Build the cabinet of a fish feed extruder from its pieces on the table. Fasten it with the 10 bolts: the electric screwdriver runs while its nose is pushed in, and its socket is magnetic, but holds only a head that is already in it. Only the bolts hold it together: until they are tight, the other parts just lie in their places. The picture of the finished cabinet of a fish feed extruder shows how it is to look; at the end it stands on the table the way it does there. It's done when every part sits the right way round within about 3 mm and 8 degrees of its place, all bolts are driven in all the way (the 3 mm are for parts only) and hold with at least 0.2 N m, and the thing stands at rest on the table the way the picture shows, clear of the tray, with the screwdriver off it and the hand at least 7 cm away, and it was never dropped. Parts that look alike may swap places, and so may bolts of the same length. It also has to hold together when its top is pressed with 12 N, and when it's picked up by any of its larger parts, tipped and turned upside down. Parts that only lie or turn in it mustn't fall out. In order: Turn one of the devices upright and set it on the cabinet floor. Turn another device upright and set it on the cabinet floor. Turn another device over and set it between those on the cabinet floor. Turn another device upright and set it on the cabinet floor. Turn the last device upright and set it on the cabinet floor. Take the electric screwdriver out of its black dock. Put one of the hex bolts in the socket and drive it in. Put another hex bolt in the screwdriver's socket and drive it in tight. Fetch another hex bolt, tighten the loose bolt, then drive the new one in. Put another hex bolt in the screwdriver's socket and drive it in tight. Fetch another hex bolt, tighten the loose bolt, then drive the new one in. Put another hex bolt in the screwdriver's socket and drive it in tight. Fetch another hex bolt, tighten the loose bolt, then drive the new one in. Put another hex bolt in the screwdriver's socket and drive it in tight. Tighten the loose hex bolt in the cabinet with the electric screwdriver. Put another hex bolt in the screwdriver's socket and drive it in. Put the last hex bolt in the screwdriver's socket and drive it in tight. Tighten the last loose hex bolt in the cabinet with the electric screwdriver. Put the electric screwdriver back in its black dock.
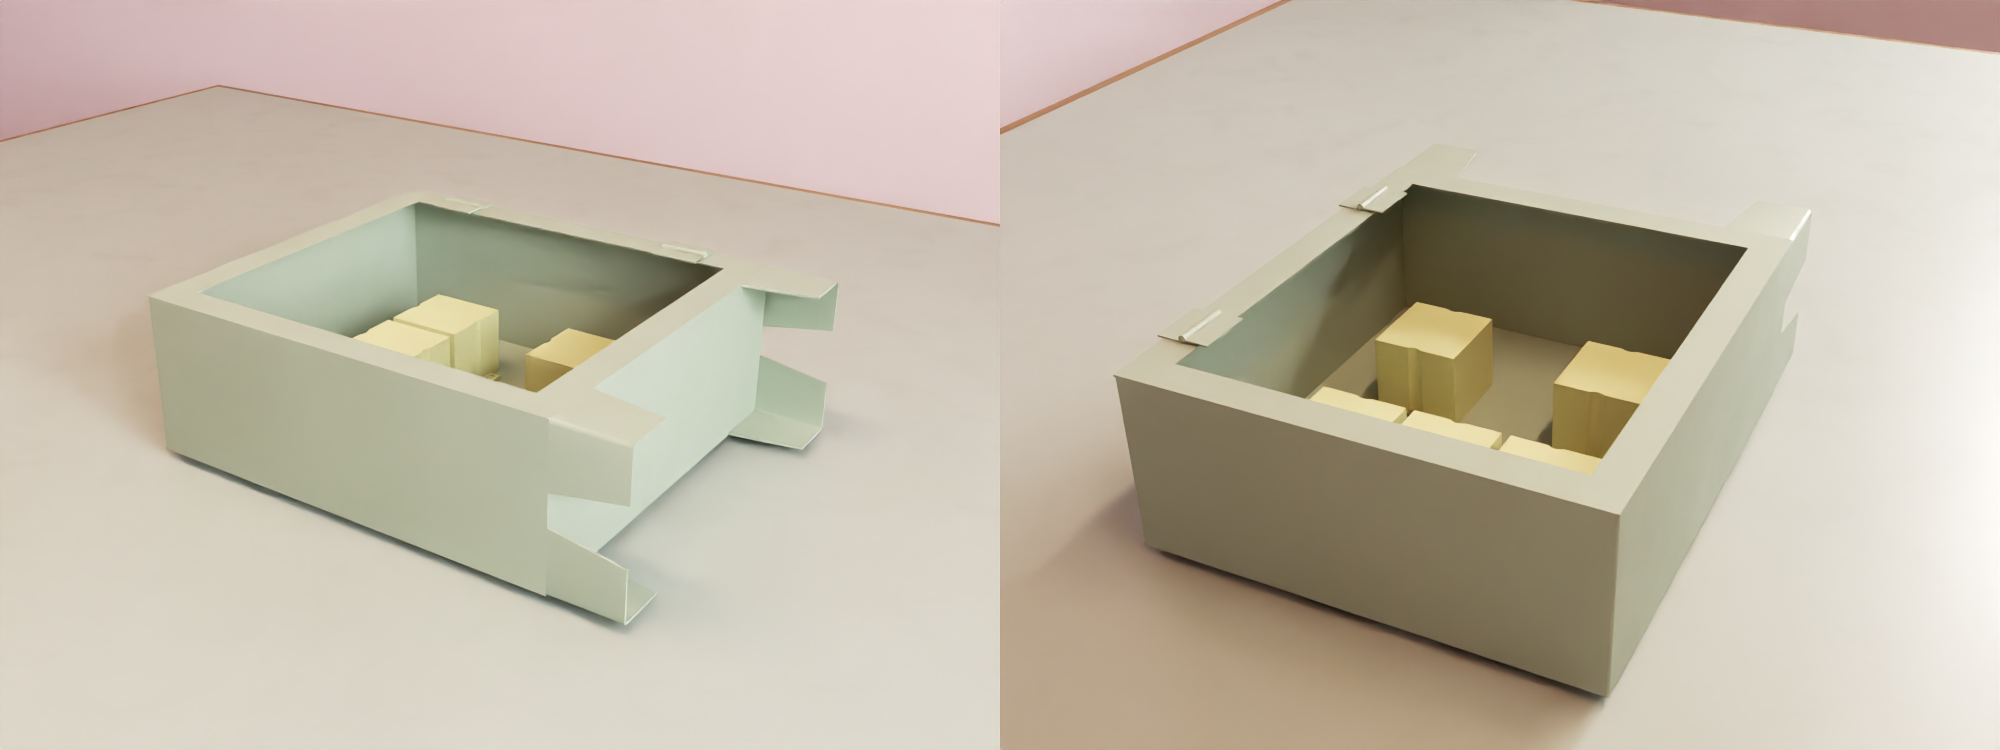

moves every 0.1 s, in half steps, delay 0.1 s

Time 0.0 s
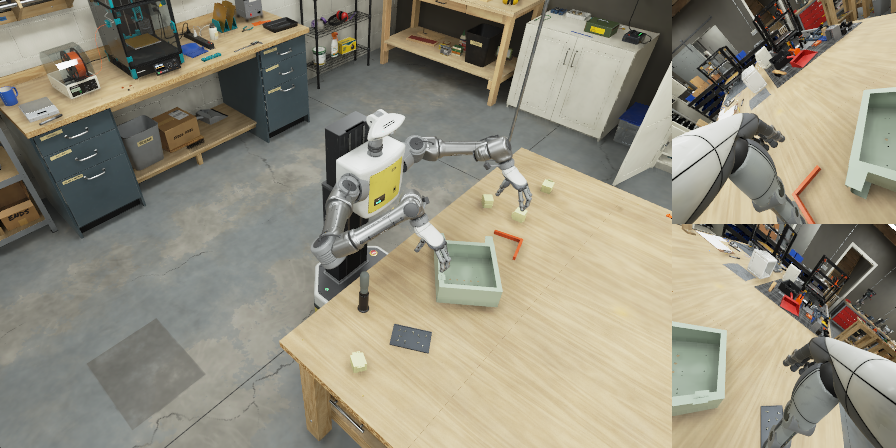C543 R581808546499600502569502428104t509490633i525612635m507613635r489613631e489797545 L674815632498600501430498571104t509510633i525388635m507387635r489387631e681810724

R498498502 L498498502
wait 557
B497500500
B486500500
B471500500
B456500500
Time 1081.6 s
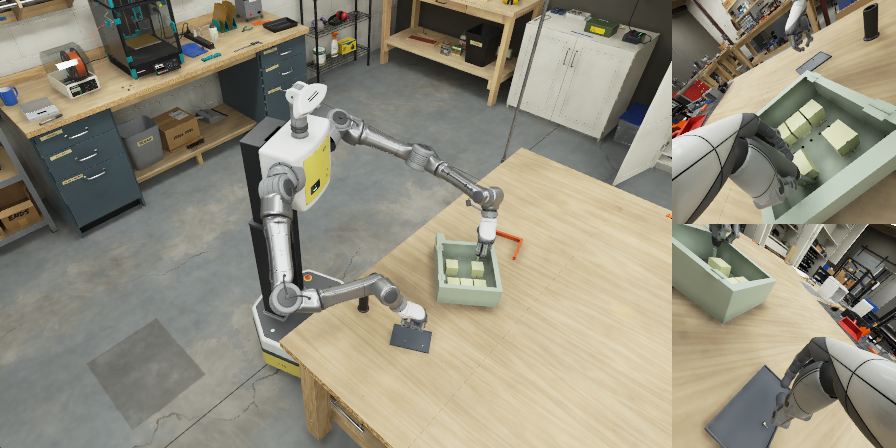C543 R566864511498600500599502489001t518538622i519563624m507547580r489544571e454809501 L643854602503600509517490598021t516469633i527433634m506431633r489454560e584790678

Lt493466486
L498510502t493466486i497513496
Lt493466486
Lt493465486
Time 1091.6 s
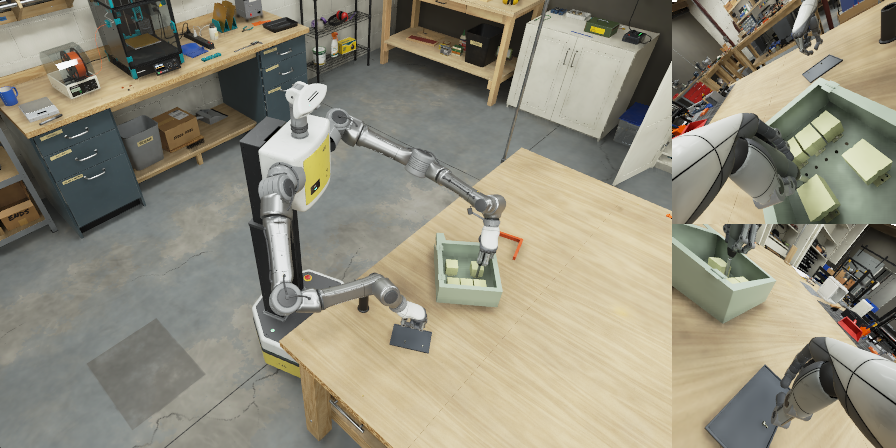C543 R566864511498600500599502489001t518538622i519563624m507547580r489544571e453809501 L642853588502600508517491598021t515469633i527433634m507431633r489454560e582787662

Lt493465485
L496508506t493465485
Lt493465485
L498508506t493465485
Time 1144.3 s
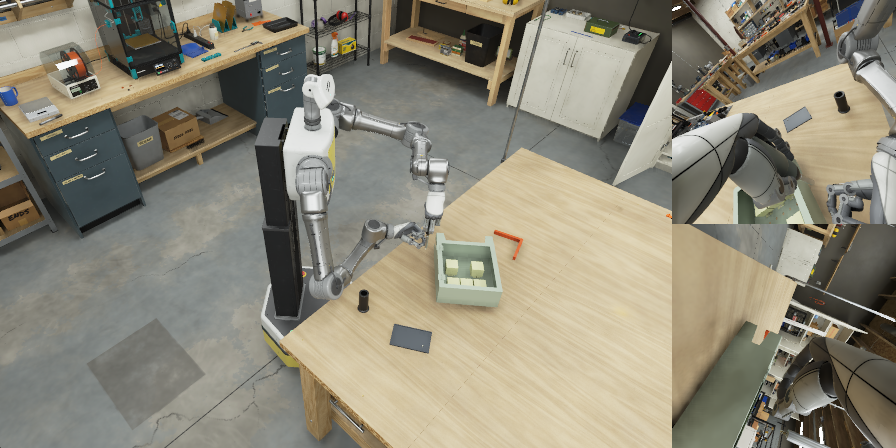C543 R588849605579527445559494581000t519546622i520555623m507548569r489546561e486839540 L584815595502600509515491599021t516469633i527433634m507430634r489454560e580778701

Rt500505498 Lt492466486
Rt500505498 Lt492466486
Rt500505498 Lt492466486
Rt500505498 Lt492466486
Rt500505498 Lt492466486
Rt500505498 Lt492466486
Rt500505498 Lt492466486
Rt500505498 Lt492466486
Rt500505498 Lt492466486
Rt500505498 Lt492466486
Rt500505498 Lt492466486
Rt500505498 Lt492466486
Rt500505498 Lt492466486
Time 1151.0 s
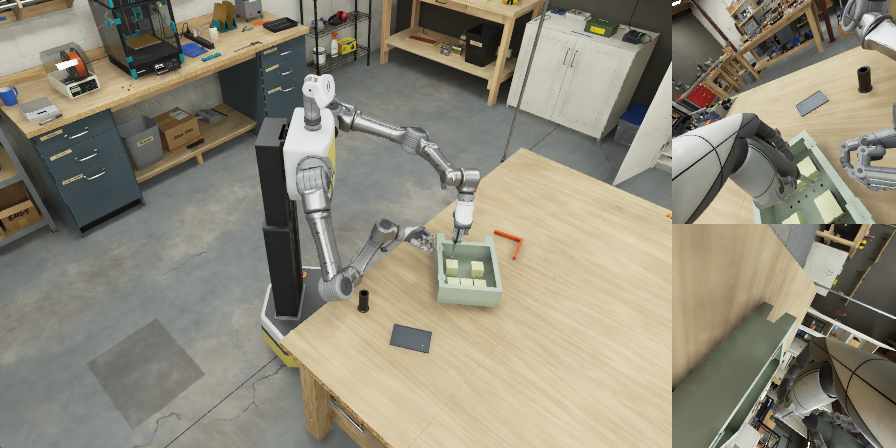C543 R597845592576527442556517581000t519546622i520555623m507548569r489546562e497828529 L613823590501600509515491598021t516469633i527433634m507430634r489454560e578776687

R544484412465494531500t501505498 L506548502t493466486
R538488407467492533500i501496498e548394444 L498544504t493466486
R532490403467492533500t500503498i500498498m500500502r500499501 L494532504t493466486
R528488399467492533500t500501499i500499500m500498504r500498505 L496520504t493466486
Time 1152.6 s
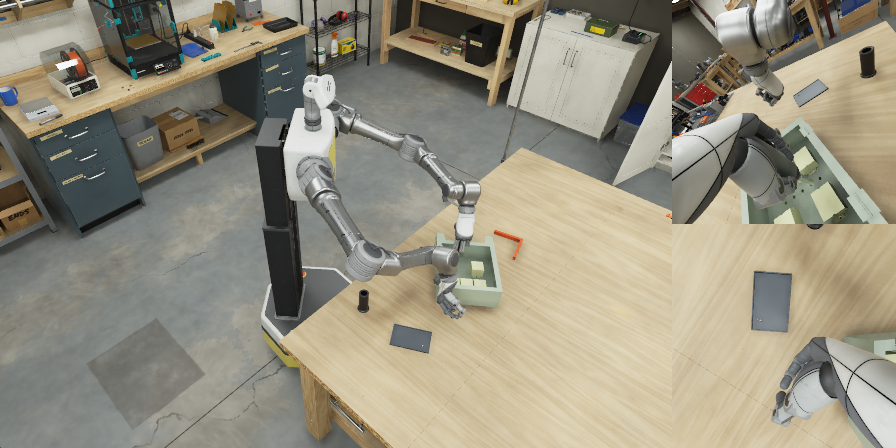C543 R607852511553552433461585535000t518540622i519562624m507547580r489544572e519768508 L615837590502600509515491598021t516468633i527433634m507430634r489454560e576783685

R446526450512500557500 Lt493466486
R444528462520502555500t500499500i500501500 Lt493466486
R443528476530504551500 Lt493466486
R444530490538506544500 Lt493466486
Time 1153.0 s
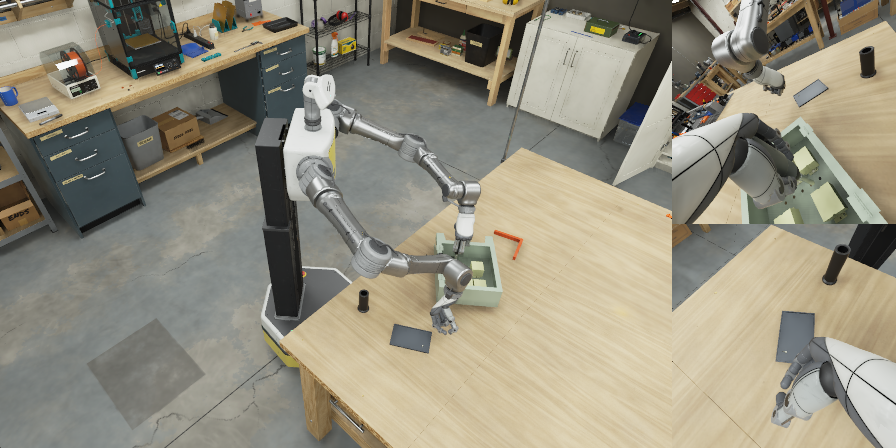C543 R595859500529573439431561539000t518539622i519562624m507547580r489544572e524768510 L615837590502600509515491598021t516468633i527433634m507430634r489454560e576783685

R450530502545508536500 Lt493466486
R457532514549508528500t500499500 Lt493466486
R465534523551510518500 Lt493466486
R473534527550510508500 Lt493466486
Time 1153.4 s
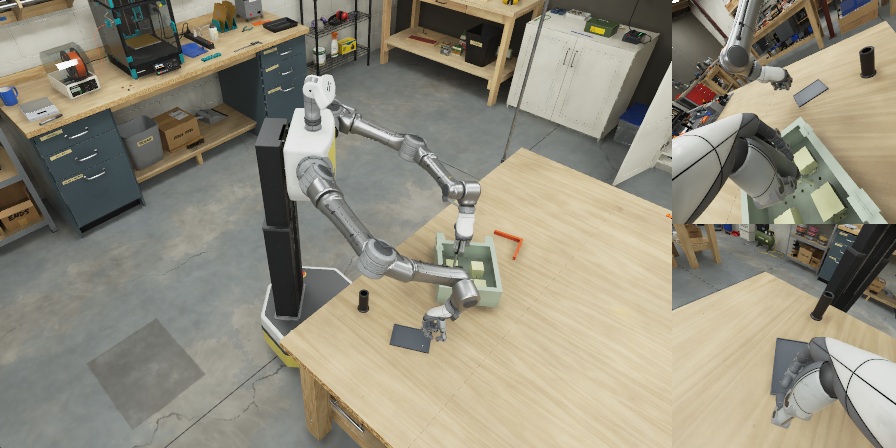C543 R584866500505593464421526556000t518538622i519563624m507547580r489544572e528773513 L615837590502600509515491598021t516468633i527433634m507430634r489454560e576783685

R479532523540508502500e519540523 Lt493466486
R485530519530506499500 Lt493466486
R491526516518504499500 Lt493466486
R494522510508502500500 Lt493466486
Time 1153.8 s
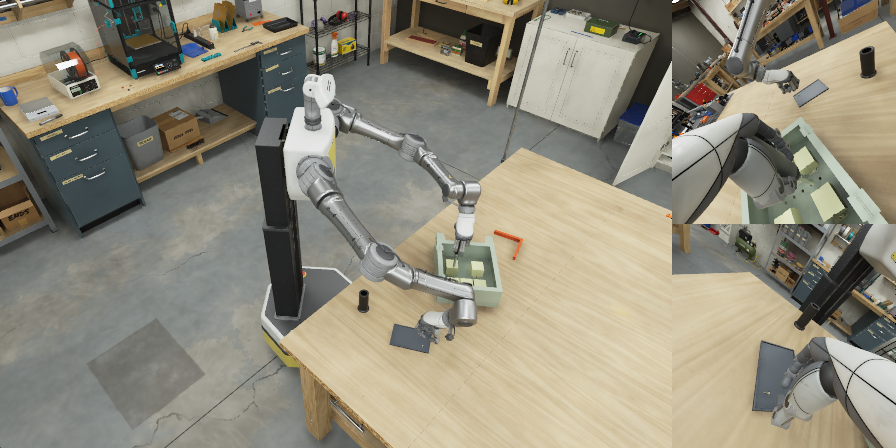C543 R580873505501600494424505565001t518538622i519563624m507547580r489544572e529780516 L615837590502600509515491598021t516468633i527433634m507430634r489454560e575782685

R496510504502500500500 Lt493466486
R496502504 Lt493466486
Lt493466486
Lt493466486
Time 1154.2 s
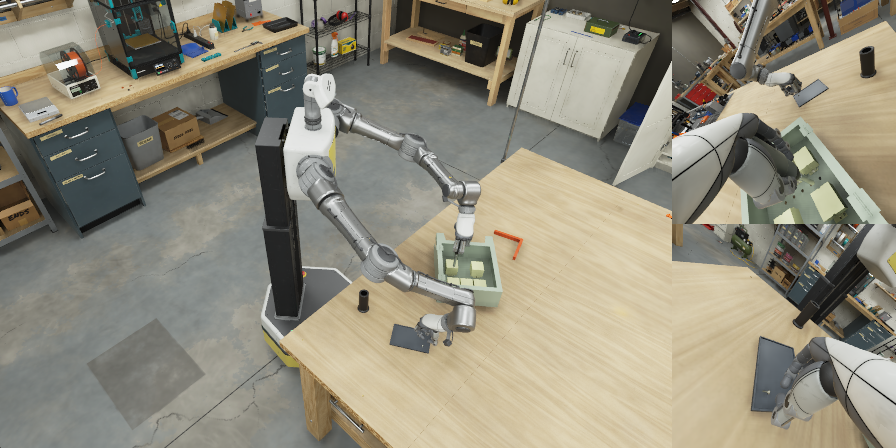C543 R580876507501600498425502566001t518538622i519563624m507547580r489544572e530783518 L615837590502600509515491598021t516468633i527433634m507430634r489454560e575783685

Lt493466486
Lt493466486
Lt493466486
Lt493466486
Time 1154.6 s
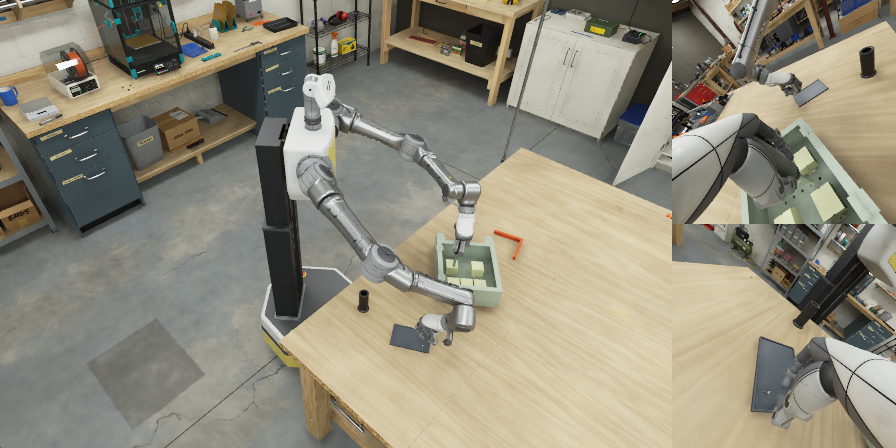C543 R580876507501600498425502566001t518538622i519563624m507547580r489544572e530783518 L615837590502600509515491598021t516468633i527433634m507430634r489454560e575782685

Lt493466486
Lt493466486
Lt493466486
Lt493466486
Lt493466486
Lt493466486
Lt493466486
Lt493466486
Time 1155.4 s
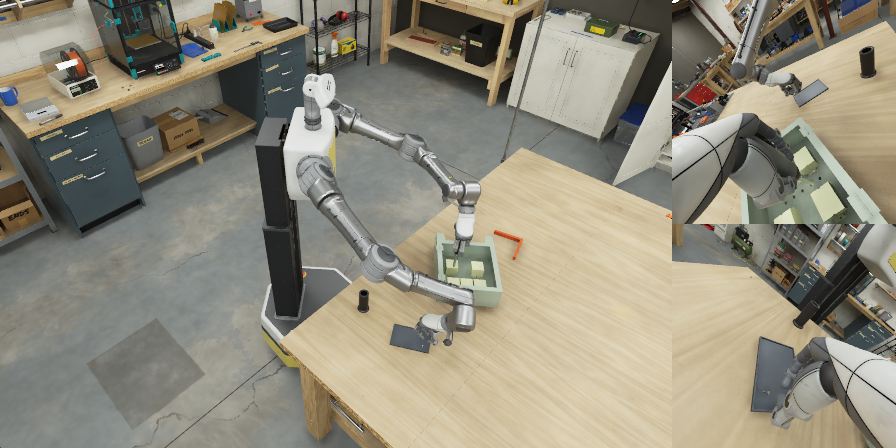C543 R580876507501600498425502566001t518538622i519563624m507547580r489544572e530783518 L615837590502600509515491598021t516468633i527433634m507430634r489454560e575782685

Lt493466486
Lt493466486
Lt493466486
Lt493466486
Lt493466486
Lt493466486
Lt493466486
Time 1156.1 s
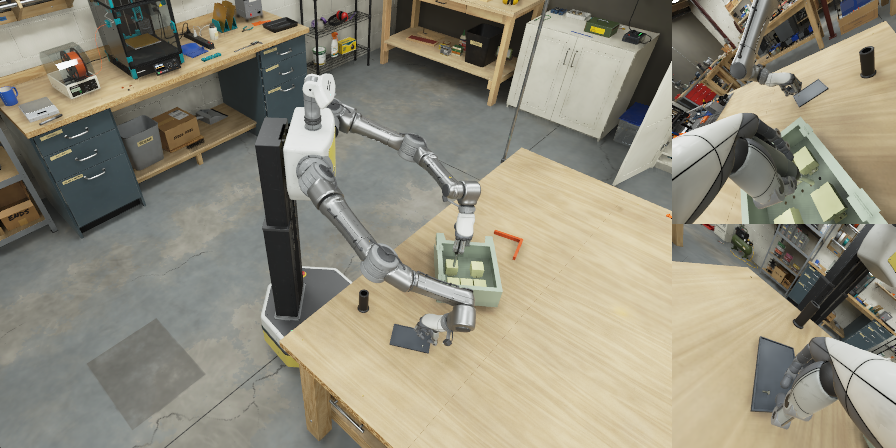C543 R580876507501600498425502566001t518538622i519563624m507547580r489544572e530783518 L615837590502600509515491598021t516468633i527433634m507430634r489454560e575782685

Lt493466486
Lt493466486
Lt493466486
Lt493466486i497513495
Lt493466486
Lt493466486
Lt493466486
Lt493466486
Lt493466486
Lt493466486
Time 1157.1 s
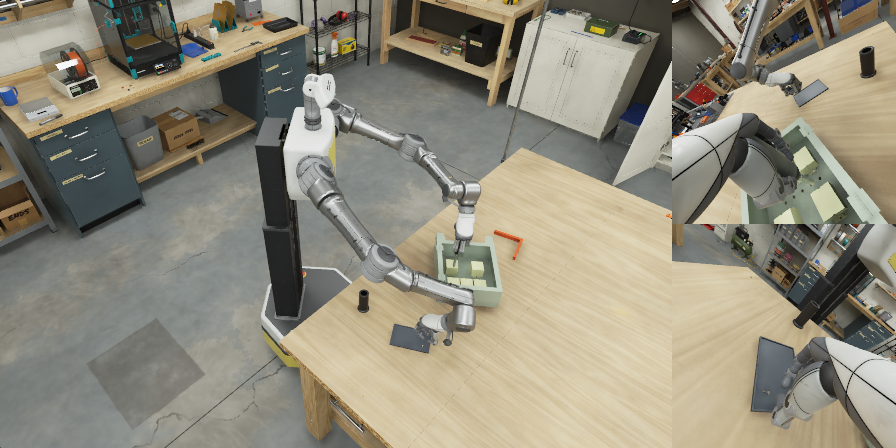C543 R580876507501600498425502566001t518538622i519563624m507547580r489544572e530783518 L615837590502600509515491598021t516469633i527433634m507430634r489454560e575782685

Lt493466486
Lt493466486
Lt493466486
Lt493466486
Lt493466486
Lt493466486
Lt493466486
Lt493466486
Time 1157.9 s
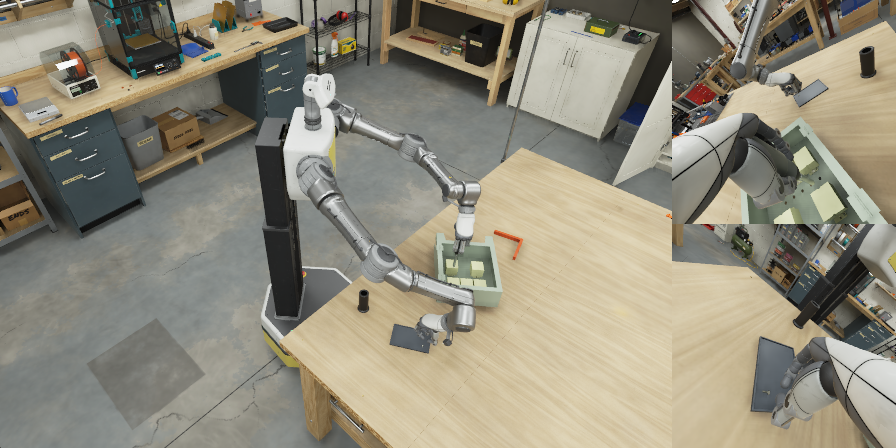C543 R580876507501600498425502566001t518538622i519563624m507547580r489544572e530783518 L615837590502600509515491598021t516469633i527433634m507430634r489454560e575782685

Lt493466486
Lt493466486
Lt493466486
Lt493466486
Lt493466486
Lt493466486
Lt493466486
Lt493466486
Lt493466486
Lt493466486
Lt493466486
Lt493466486
L496500504t493466486
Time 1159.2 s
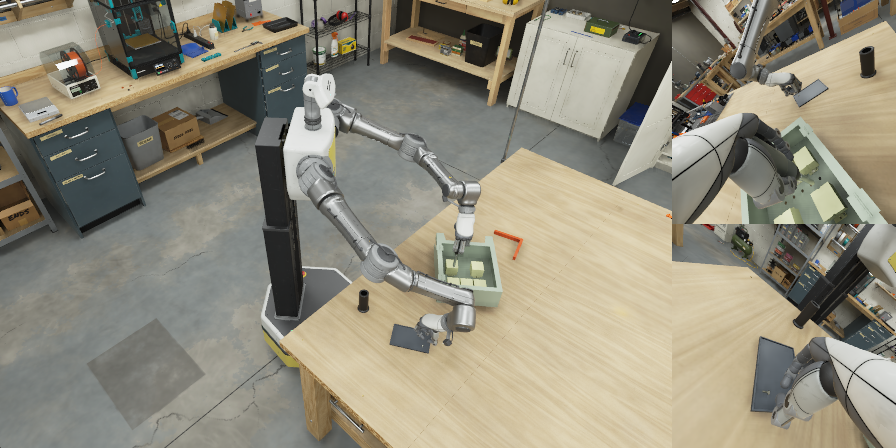C543 R580876507501600498425502566001t518538622i519563624m507547580r489544572e530783518 L615837590502600509515491598021t516469633i527433634m507430634r489454560e575782685

L496506504t493466486
L496516502t493466486
L496526500t493466486
L496532500t493466486
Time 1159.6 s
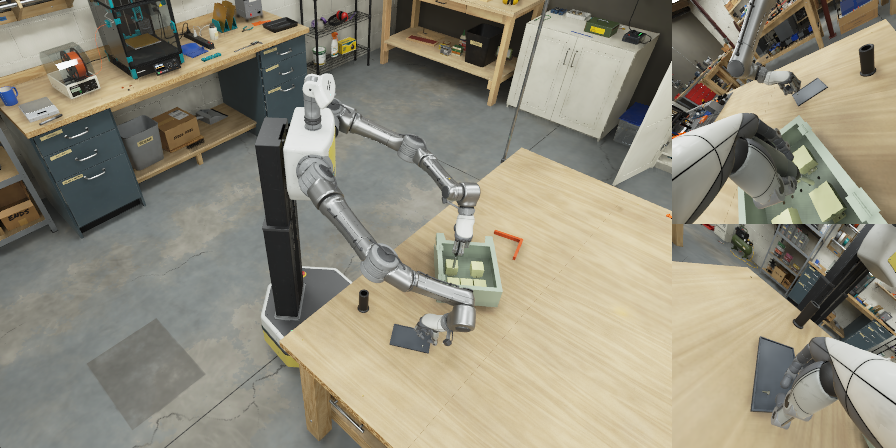C543 R580876507501600498425502566001t518538622i519563624m507547580r489544572e530783518 L615840590502600509515491598021t516469633i527433634m507430634r489454560e575784685

L496532502t493466486
L496524502500500500500t493466486
L496514502t493466486
L496506502t493466486
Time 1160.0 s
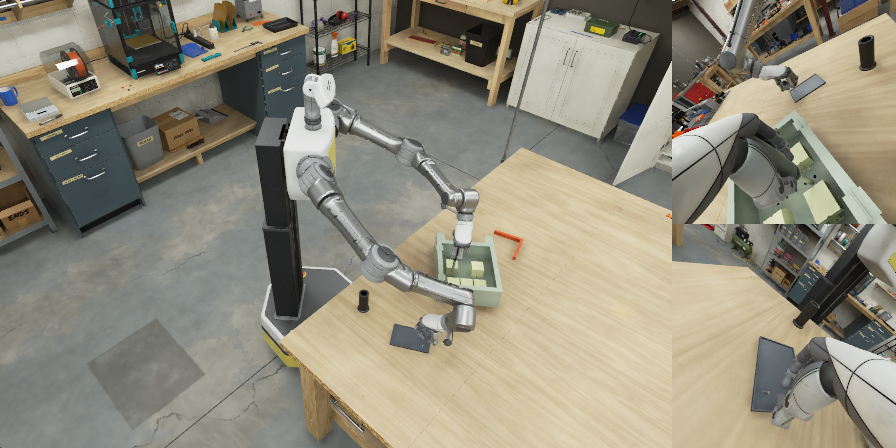C543 R580876507501600498425502566001t518538622i519563624m507547580r489544572e530783518 L615847589502600509515491598021t516469633i527433634m507430634r489454560e573787683

Lt493466486
Lt493466486
L498494504t493466486
Lt493466486
Lt493466486
Lt493466486
Lt493466486
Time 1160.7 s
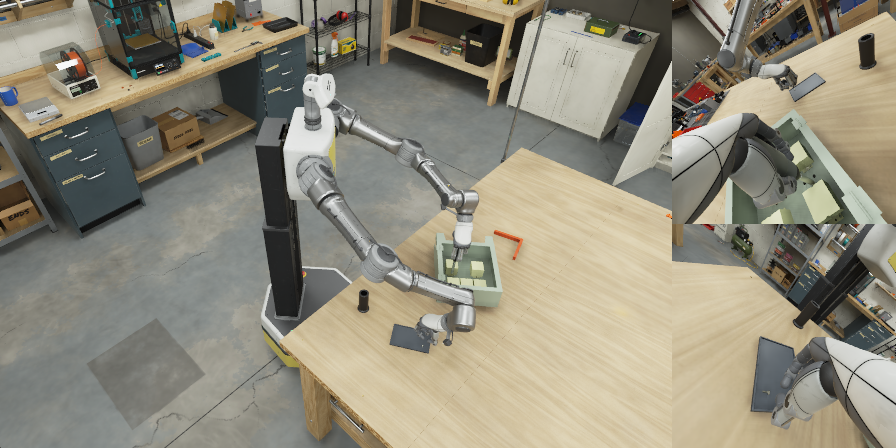C543 R580876507501600498425502566001t518538622i519563624m507547580r489544572e530783518 L615848589502600509515491598021t516469633i527433634m507430634r489454560e573788683

Lt493466486
Lt493466486
Lt493466486
Lt493466486
Lt493466486
Lt493466486
Lt493466486
Lt493466486
Lt493466486
Lt493466486
Lt493466486
Lt493466486
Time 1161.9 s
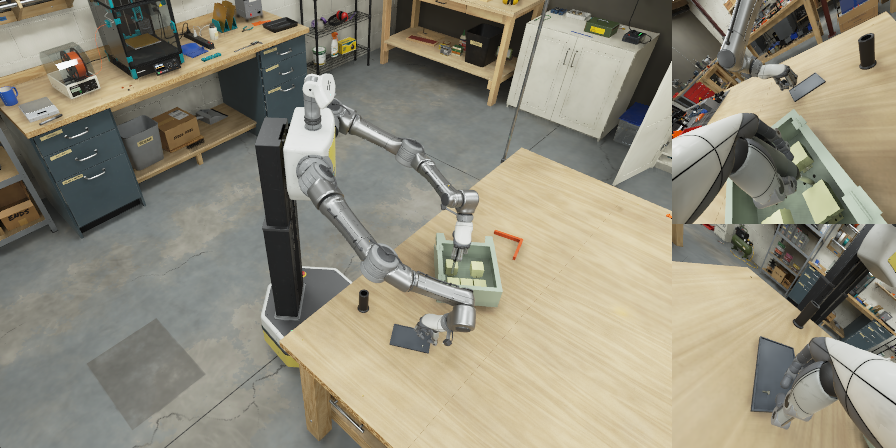C543 R580876507501600498425502566001t518538622i519563624m507547580r489544572e530783518 L615848589502600509515491598021t516469633i527433634m507430634r489454560e573788683

Lt493466486
Lt493466486
Lt493466486
Lt493466486
Lt493466486
Lt493466486
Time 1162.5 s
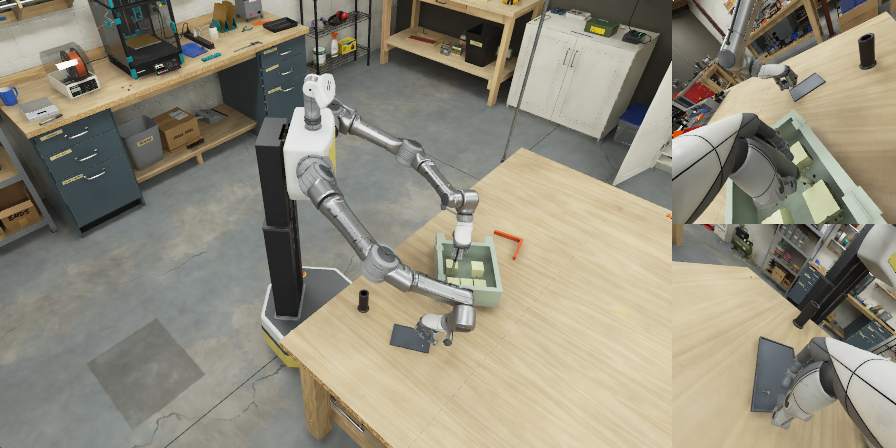C543 R580876507501600498425502566001t518538622i519563624m507547580r489544572e530783518 L615848589502600509515491598021t516469633i527433634m507430634r489454560e573788683

Lt493466486
Lt493466486
Lt493466486
Lt493466486
Lt493466486
Lt493466486
Lt493466486
Lt493466486
Lt493466486
Lt493466486
Lt493466486
Lt493466486
Lt493466486
Lt493466486
Lt493466486
Lt493466486
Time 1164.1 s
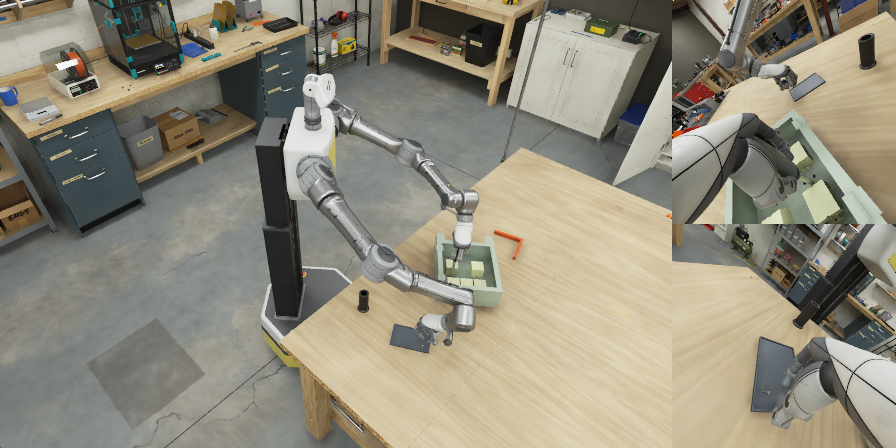C543 R580876507501600498425502566001t518538622i519563624m507547580r489544572e530783518 L615848589502600509515491598021t516469633i527433634m507430634r489454560e573788683

Lt493466486
Lt493466486
Lt493466486
Lt493466486
Lt493466486
Lt493466486
Lt493466486
Lt493466486
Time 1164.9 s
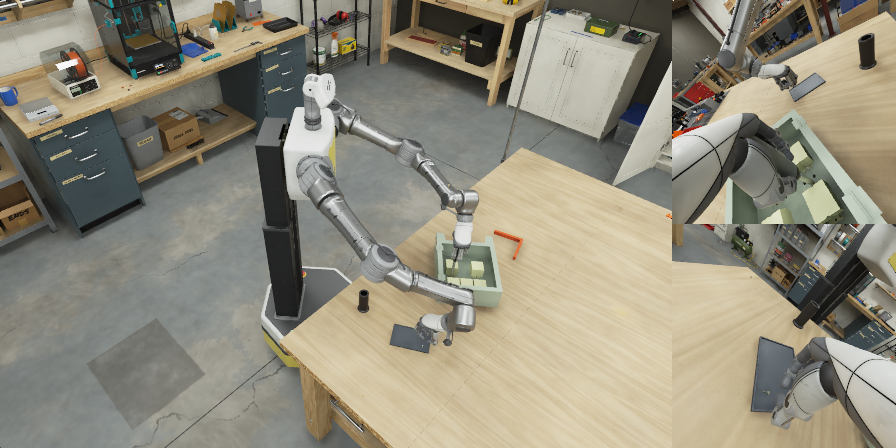C543 R580876507501600498425502566001t518538622i519563624m507547580r489544572e530783518 L615848589502600509515491598021t516469633i527433634m507430634r489454560e573788683

Lt493466486
Lt493466486
Lt493466486
Lt493466486
Lt493466486
Lt493466486
Lt493466486
Lt493466486
Lt493466486
Lt493466486
Lt493466486
Lt493466486
Lt493466486
Lt493466486
Lt493466486
Lt493466486
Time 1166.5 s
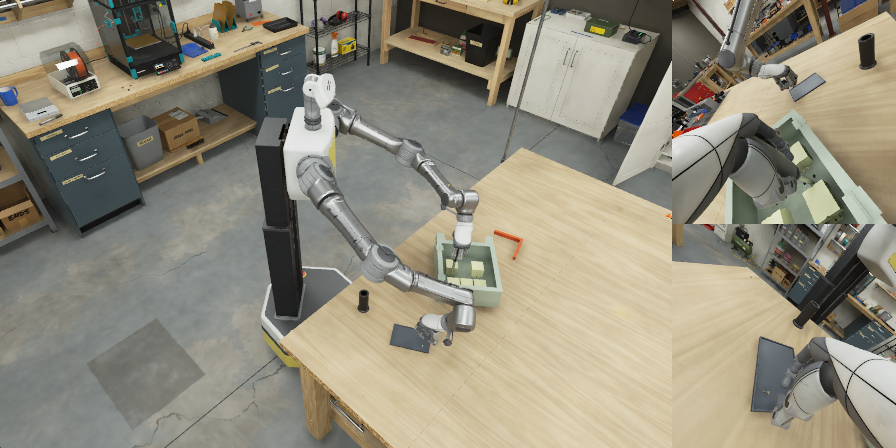C543 R580876507501600498425502566001t518538622i519563624m507547580r489544572e530783518 L615848589502600509515491598021t516469633i527433634m507430634r489454560e573788683

Lt493466486
Lt493466486
Lt493466486
Lt493466486
Lt493466486
Lt493466486
Lt493466486
Lt493466486
Lt493466486
Lt493466486
Lt493466486
R494504500 L496498506t493466486
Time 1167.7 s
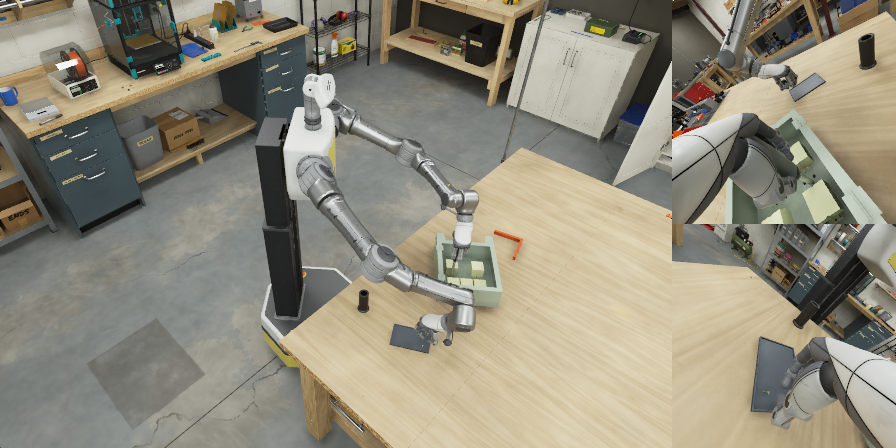C543 R580876507501600498425502566001t518538622i519563624m507547580r489544572e530783518 L615848589502600509515491598021t516469633i527433634m507430634r489454560e573788683

R488514496 L496504510t493466486
R484524491 L498508510t493466486
R482526489 L498508508t493466486
R486522493 L498504504t493466486
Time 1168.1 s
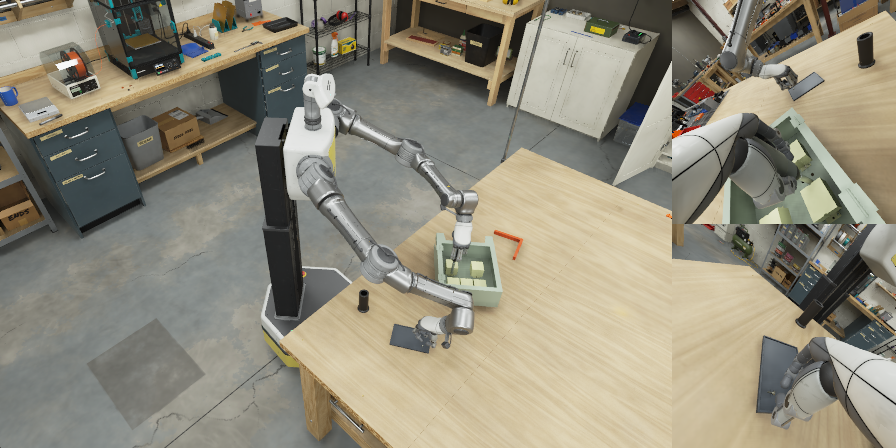C543 R578879505501600498425502566001t518538622i519563624m507547580r489544572e531785519 L615849591502600509515491598021t516469633i527433634m507430634r489454560e573789683

R492514498 Lt493466486
R496508502 L498498502t493466486
R496504502 Lt493466486
R496502504 L496496506t493466486
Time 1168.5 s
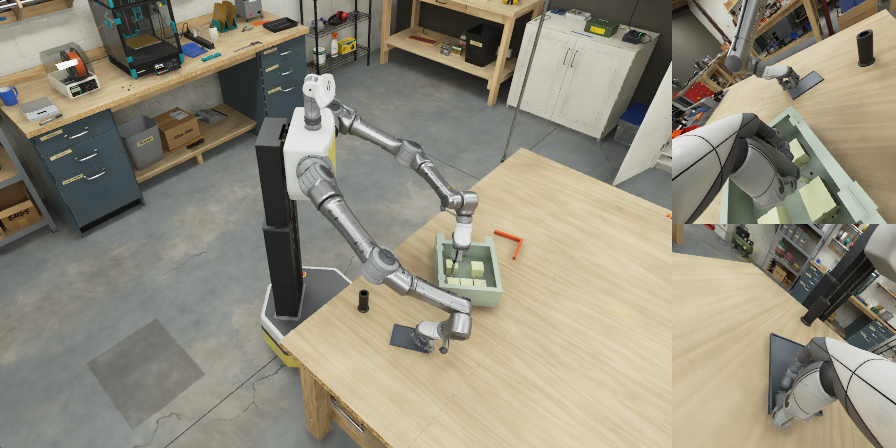C543 R577883504501600498425502566001t518538622i519563623m507547580r489544572e531788520 L615851591502600509515491598021t516469633i527433634m507430634r489454560e572789683

Ri499501501 L496498506t493466486
Ri499502501 Lt493466486
L496498502t493466486
Ri499502502 L494496502t493466486
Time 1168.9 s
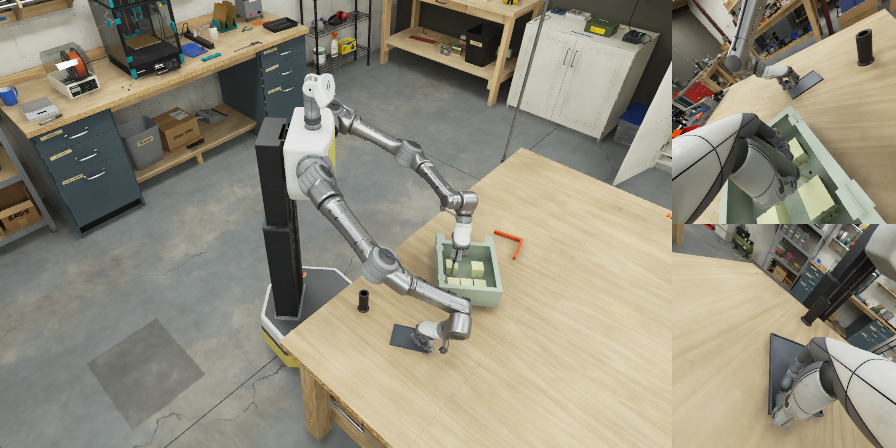C543 R577883504501600498425502566001t518538622i519562623m507547580r489544572e531789521 L615851591502600509515491598021t516469633i527433634m507430634r489454560e572790684

Ri499503502 L494496500t493466486
L496496500t493466486
Ri499503502 L498496500t493466486
Rt500500501 L500496500t493466486
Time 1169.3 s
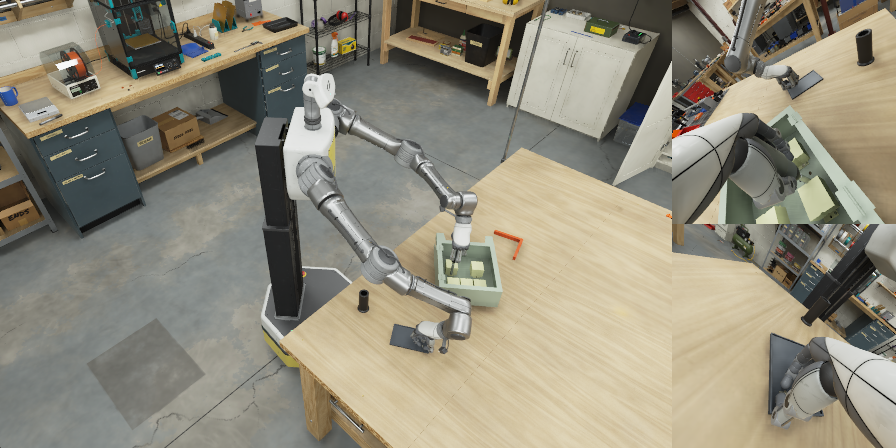C543 R577883504501600497425502566001t518538622i519562623m507547580r489544572e531789521 L615851591502600509515491598021t516469633i527433634m507430634r489454560e572790683

Ri499504503 L500496500t493466486
L500496502t493466486
L500496504t493466486
L500496506t493466486
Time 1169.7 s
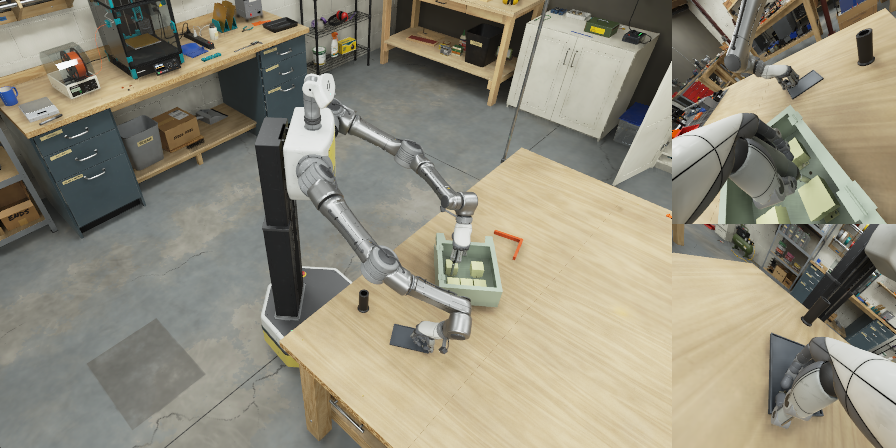C543 R577883504501600497425502566000t518538623i519563623m507547580r489544572e531788521 L615851591502600509515490598021t516469633i527433634m507430634r489454560e572789682

L498498506t493466486
Ri499505503 L496498506t493466486
L494498504t493466486
L494498502t493466486
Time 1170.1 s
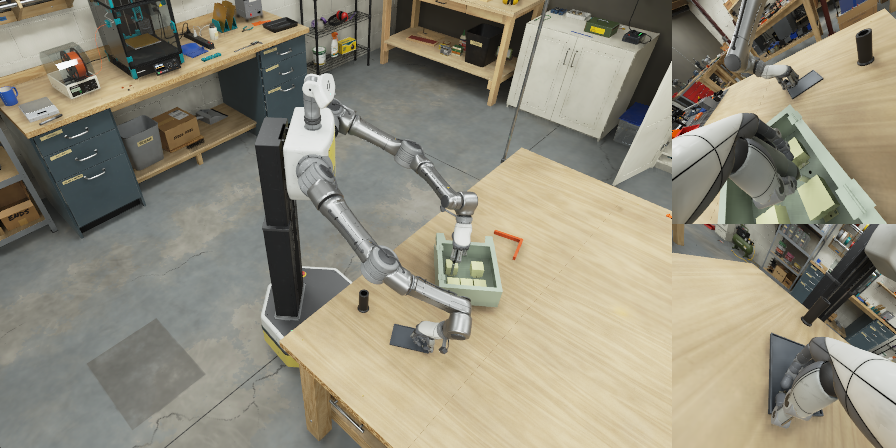C543 R577883504501600497425502566000t518538623i519563623m507547580r489544572e531788521 L615852591502600509515491598021t516468633i527433634m507430634r489454560e572790683

R496504504 L496500500t493466486
Rt500499500 Lt493466486
L498496500t493466486
Ri499506503 Lt493466486
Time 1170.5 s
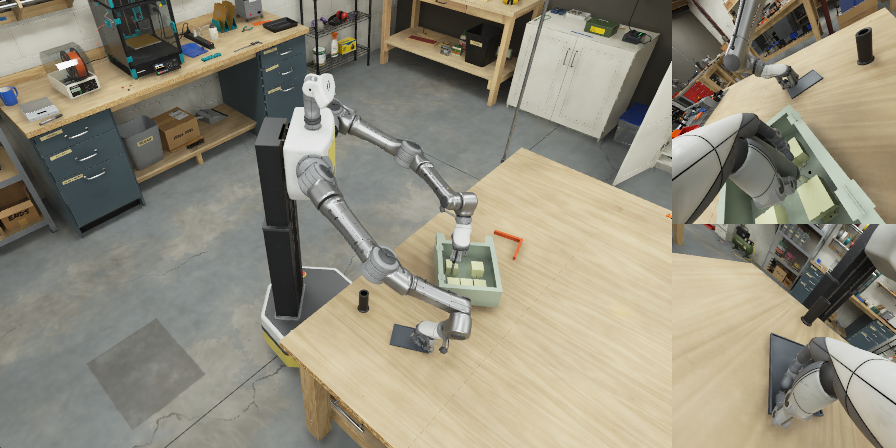C543 R577883504501600497425502566000t518538623i519563623m507547580r489544572e531789521 L615852591502600509515491598021t516469633i527433634m507430634r489454560e572790683

Ri498506503 Lt493466486
Lt493466486
Lt493466486
Lt493466486
Rt500501500i499504503 Lt493466486
Ri500501501 L496498502t493466486
R496502504t500504499i500497499m500500499r500500499 L496502502t493466486
Rt501506498i501495498m500500496r500500497 L496506502t493466486
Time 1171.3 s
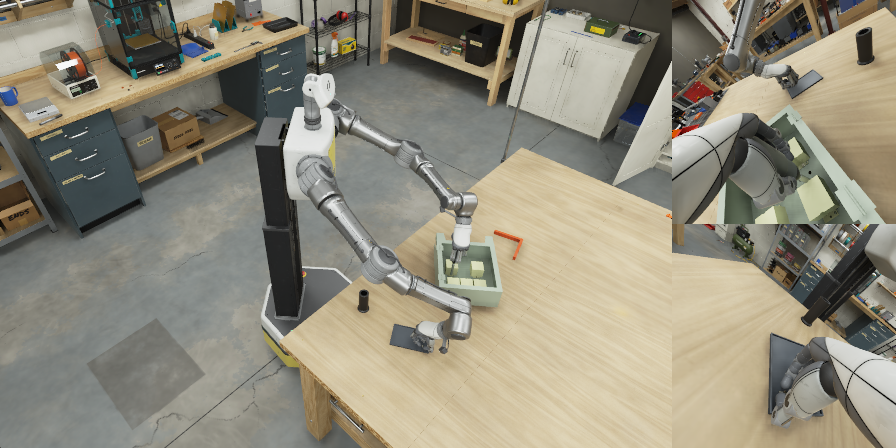C543 R577883504501600497425502566000t518538622i519562623m507547580r489544571e531789521 L615852591502600509515491598021t516469633i527433634m507430634r489454560e572790683

L498510502t493466486
Rm500500497r500500497 L498512502t493466486i497512496
R500498504t500502500i500498500m500500497r500500497 Lt493466486
Rt500502500m500500497r500500497 L496508504t493466486
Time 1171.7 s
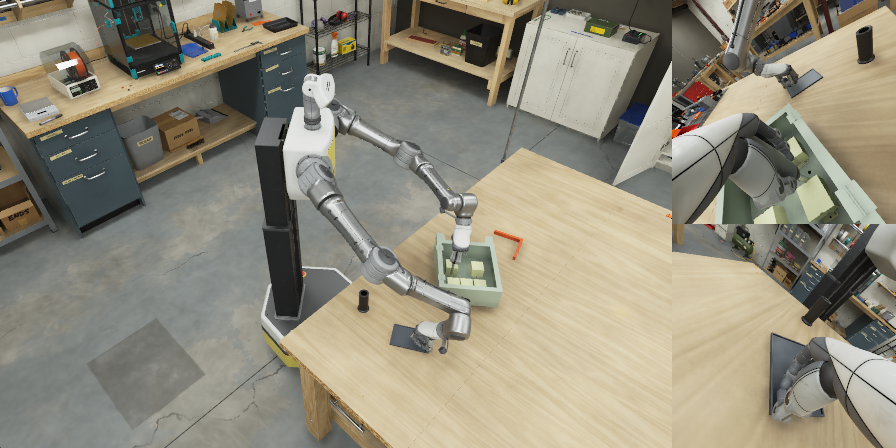C543 R576884504501600498425502566000t519543621i520558621m507547575r489544568e531789521 L615853591502600509515490598021t516469633i527433634m507431633r489454560e572790682

Rt500502500m500500497r500501497 Lt493466486
Rt500502500i500498500m500500497r500501497 Lt493466486
Rm500500497r500501497 Lt493466486
Rt500502499m500501498r500501497 Lt493466486
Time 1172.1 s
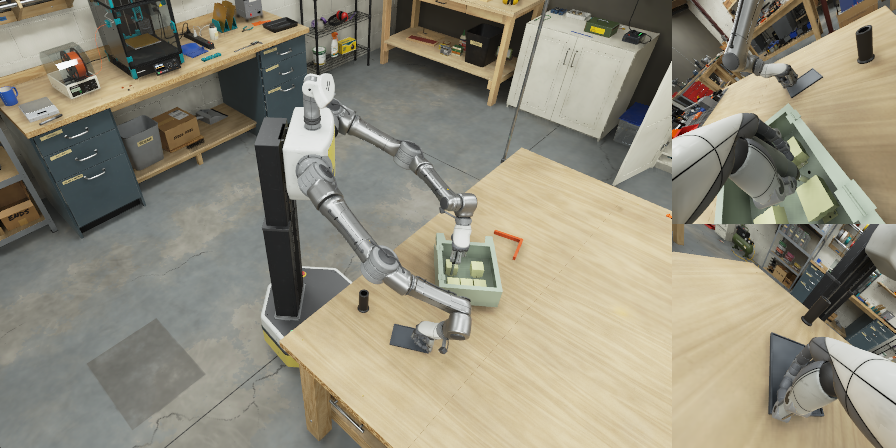C543 R577884504501600497425502566000t519544621i520557622m507547571r489545564e532789521 L615853591502600509515490598021t516469633i527433634m507431633r489454560e572790682

Rt500503499i500497499m500501498 Lt493466486
Rt500503499m500501499r500501499 Lt493466486
Rt500503499 Lt493466486
Rt500503499 Lt493466486
